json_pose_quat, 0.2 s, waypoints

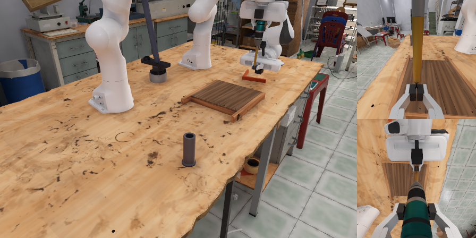R 505 127 327, 0 -1 -100, 100 0 0, 35. L 506 136 141, 0 -100 -9, -100 0 0, 2. Camera 935 -1072 560, -51 70 -50, 80 59 0
{"right": {"position": [0.505, 0.127, 0.327], "rotation": [0.003, 0.707, 0.707, -0.002], "gripper": 0.035}, "left": {"position": [0.506, 0.136, 0.141], "rotation": [0.478, 0.523, -0.520, 0.477], "gripper": 0.002}}

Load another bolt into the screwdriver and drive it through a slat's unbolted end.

{"right": {"position": [0.504, 0.127, 0.327], "gripper": 0.000}, "left": {"position": [0.507, 0.138, 0.142], "rotation": [0.478, 0.522, -0.520, 0.478], "gripper": 0.003}}
